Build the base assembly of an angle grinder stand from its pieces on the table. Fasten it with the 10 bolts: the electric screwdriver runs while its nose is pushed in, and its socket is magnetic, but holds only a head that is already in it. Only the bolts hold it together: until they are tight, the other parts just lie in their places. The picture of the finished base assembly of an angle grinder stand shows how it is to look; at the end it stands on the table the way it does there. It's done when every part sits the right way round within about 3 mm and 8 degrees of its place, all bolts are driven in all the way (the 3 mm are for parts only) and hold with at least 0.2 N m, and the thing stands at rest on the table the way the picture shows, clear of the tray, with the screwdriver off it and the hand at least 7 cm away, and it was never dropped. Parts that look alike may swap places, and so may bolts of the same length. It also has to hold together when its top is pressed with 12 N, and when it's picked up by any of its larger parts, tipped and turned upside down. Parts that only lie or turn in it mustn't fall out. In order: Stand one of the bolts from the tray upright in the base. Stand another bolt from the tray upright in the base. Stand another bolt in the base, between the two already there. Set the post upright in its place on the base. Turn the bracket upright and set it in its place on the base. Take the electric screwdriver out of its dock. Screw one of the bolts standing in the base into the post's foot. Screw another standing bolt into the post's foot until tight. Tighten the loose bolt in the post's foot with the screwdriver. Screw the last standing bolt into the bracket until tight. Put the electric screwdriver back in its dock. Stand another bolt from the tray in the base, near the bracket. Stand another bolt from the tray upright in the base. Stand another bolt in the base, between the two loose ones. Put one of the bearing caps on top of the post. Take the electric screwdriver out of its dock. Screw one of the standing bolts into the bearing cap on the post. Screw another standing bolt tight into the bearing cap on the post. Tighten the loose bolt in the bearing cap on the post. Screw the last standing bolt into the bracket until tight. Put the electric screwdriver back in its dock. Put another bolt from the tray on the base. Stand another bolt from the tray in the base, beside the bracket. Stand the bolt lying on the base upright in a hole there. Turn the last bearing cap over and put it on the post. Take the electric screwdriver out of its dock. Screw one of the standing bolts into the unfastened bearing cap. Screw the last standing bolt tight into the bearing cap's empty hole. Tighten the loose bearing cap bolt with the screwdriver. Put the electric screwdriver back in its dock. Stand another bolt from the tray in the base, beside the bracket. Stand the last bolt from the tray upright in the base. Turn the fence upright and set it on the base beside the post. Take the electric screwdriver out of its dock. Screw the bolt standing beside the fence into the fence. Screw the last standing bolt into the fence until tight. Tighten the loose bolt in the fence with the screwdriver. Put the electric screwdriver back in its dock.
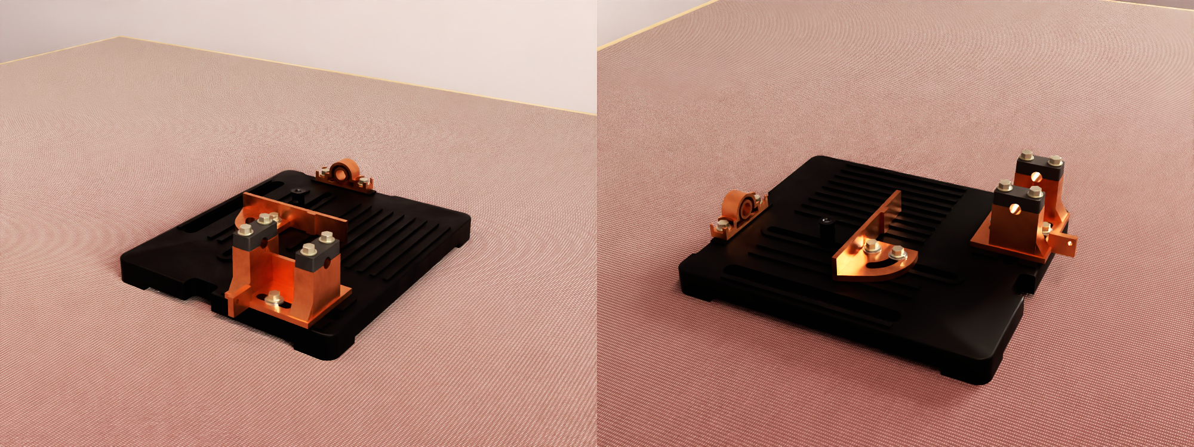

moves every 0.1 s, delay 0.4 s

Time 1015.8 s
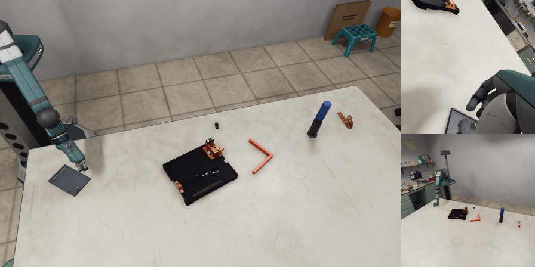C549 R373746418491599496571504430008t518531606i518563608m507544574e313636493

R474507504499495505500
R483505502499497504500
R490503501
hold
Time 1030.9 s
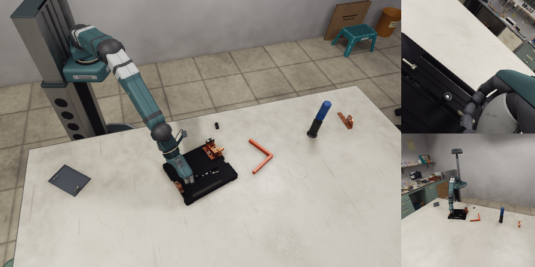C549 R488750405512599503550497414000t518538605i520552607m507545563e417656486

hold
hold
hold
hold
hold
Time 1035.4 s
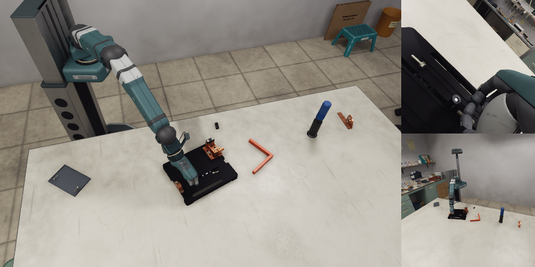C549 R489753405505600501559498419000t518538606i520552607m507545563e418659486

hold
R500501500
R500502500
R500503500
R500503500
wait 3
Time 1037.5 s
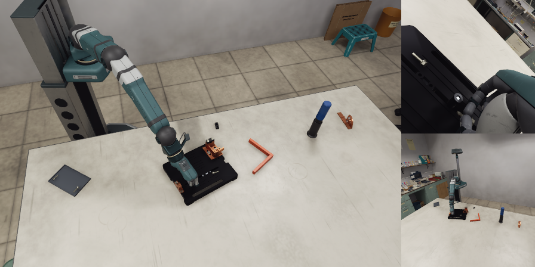C549 R489754405505600501559498419000t518535606i520555607m507545563e418660486

hold
Rm500500502
Rm500500501
hold
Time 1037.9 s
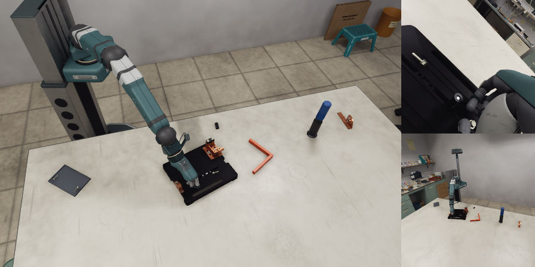C549 R489754405505600501559498419007t518531606i518562608m506544570e418660486

hold
Rm500500501
hold
R500498500
R500495501
R498489500
R496484498500501500500
R495484496
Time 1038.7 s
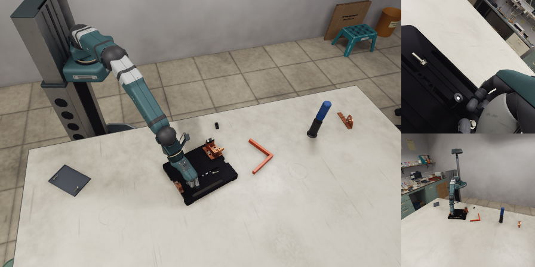C549 R489754405505600501559498419007t518531606i518563608m506544574e418660486

R495488497
R497493498
hold
hold
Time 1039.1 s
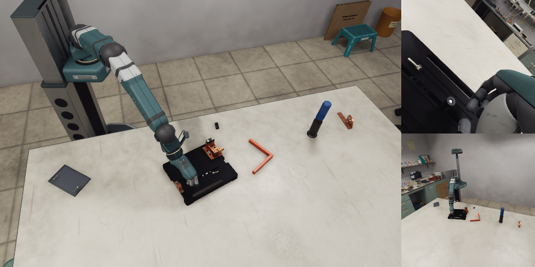C549 R488749404505600501558498419007t518531606i518563608m506544574e417656486

hold
hold
hold
hold
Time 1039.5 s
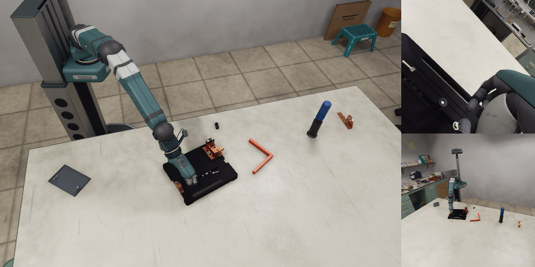C549 R487747403505600501558498418007t518531606i518563608m506544574e416655486

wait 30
R500498500
R500494500
R500488499t500501501
R500483500
R500480500i500499500
R500482501
R500487500
R500494500
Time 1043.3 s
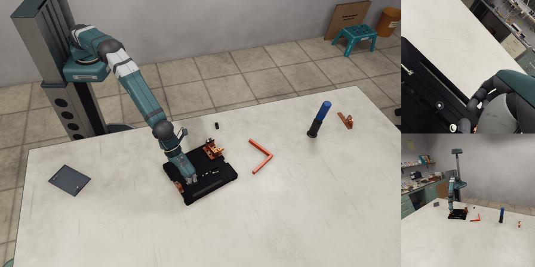C549 R487743403505600501558498418006t518532607i518563608m506544574e416652487

hold
hold
hold
hold
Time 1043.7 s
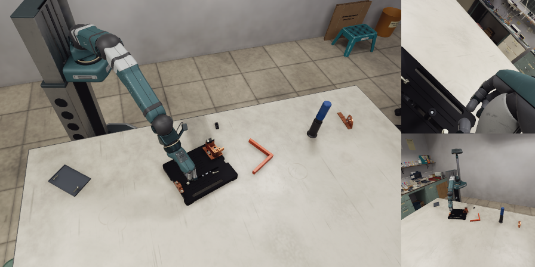C549 R487737403505600501558498418006t518532607i518562608m506544574e415649487

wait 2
B503500500
B513500500
R500500500 B529500500
B544500500
B553500500
B553500500
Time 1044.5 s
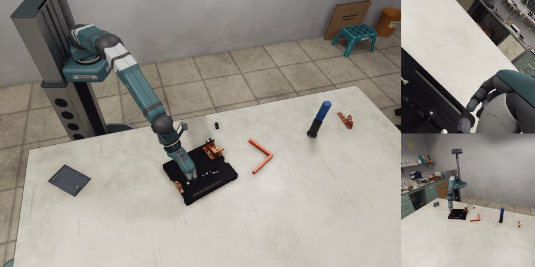C549 R488737403505600501558498418006t518532607i518562608m506544574e417649487

B546500500
B533500500
B517500500
hold
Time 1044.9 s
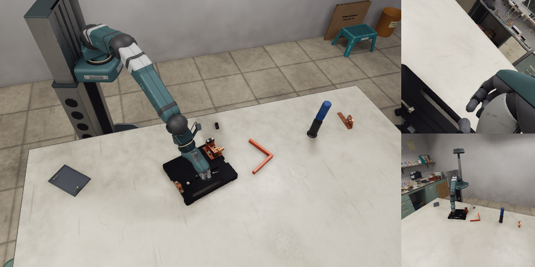C549 R506737403505600501558498418006t518532607i518562608m506544574e437649487

hold
hold
hold
hold
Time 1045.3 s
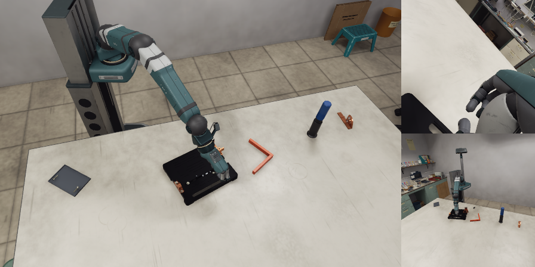C549 R518737403504600501558498418005t518532607i518562608m506544574e446649487

hold
hold
hold
hold
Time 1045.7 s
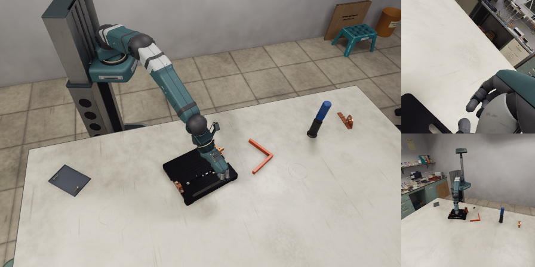C549 R518737403505600501558498418005t518532607i518562608m506544574e445649487

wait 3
R500501501
R499503503
R497507507501501500500
R493512514502502499500
R490516519502502499500
R490517521502502499500
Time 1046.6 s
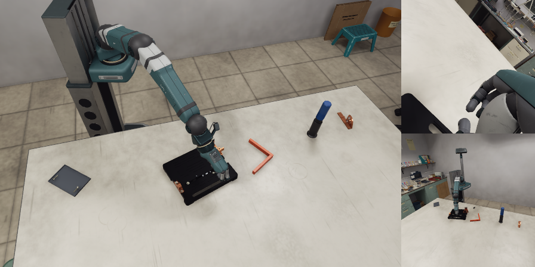C549 R518737403505600501558498418005t518532607i518562608m506544574e445649487

R491517520502502499500
R493513515
R496507509501501500500
R498503504
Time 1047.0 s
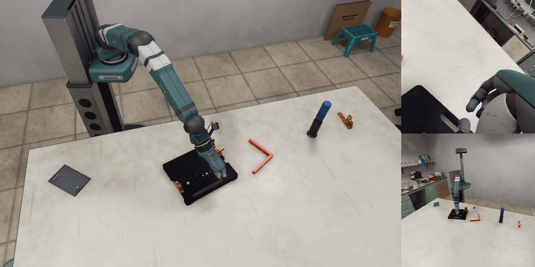C549 R515742409506600503556499417005t518532607i518562608m506544574e445644489

hold
hold
hold
hold
